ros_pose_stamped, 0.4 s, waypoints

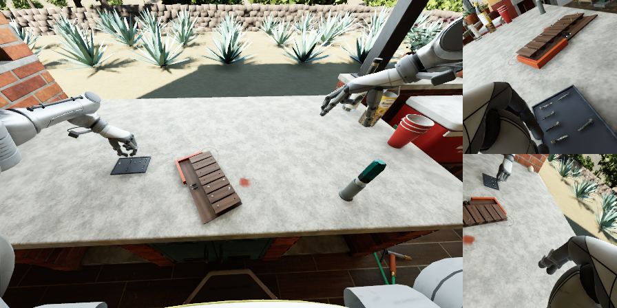R 539 -378 281, 0 0 -100, 64 77 0, 104, tips 9 -10 133, 26 112 135, 7 112 136, -11 43 71. L 652 451 25, -15 -1 -99, -8 100 0, 0, tips 18 -38 122, 19 -63 124, 7 -47 80, -11 -44 71. Base. Camera 136 -4 549, 69 -3 -72, -4 -100 0
right_pose: {position: {x: 0.5390, y: -0.3781, z: 0.2809}, orientation: {x: -0.342, y: -0.940, z: 0.001, w: 0.001}}
right_gripper: {position: 0.1037}
right_thumb: {thumb_x: 0.0088, thumb_y: -0.0098, thumb_z: 0.1331}
right_index: {index_x: 0.0258, index_y: 0.1123, index_z: 0.1349}
right_middle: {middle_x: 0.0071, middle_y: 0.1122, middle_z: 0.1357}
right_ring: {ring_x: -0.0111, ring_y: 0.0434, ring_z: 0.0711}
left_pose: {position: {x: 0.6522, y: 0.4514, z: 0.0253}, orientation: {x: 0.040, y: -0.996, z: 0.002, w: 0.078}}
left_gripper: {position: 0.0002}
left_thumb: {thumb_x: 0.0176, thumb_y: -0.0383, thumb_z: 0.1225}
left_index: {index_x: 0.0188, index_y: -0.0626, index_z: 0.1237}
left_middle: {middle_x: 0.0066, middle_y: -0.0469, middle_z: 0.0800}
left_ring: {ring_x: -0.0108, ring_y: -0.0440, ring_z: 0.0712}
base: {forward: 0.0000, left: 0.0000, turn_left: 0.000}

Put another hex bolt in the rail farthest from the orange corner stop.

right_gripper: {position: 0.1032}
right_thumb: {thumb_x: 0.0092, thumb_y: -0.0098, thumb_z: 0.1337}
right_index: {index_x: 0.0260, index_y: 0.1124, index_z: 0.1346}
right_middle: {middle_x: 0.0071, middle_y: 0.1124, middle_z: 0.1356}
right_ring: {ring_x: -0.0111, ring_y: 0.0440, ring_z: 0.0693}
left_pose: {position: {x: 0.6424, y: 0.4480, z: 0.0191}, orientation: {x: 0.040, y: -0.996, z: 0.002, w: 0.078}}
left_gripper: {position: 0.0007}
left_thumb: {thumb_x: 0.0176, thumb_y: -0.0380, thumb_z: 0.1225}
left_index: {index_x: 0.0187, index_y: -0.0624, index_z: 0.1237}
left_middle: {middle_x: 0.0065, middle_y: -0.0470, middle_z: 0.0800}
base: {forward: 0.0000, left: 0.0001, turn_left: 0.000}
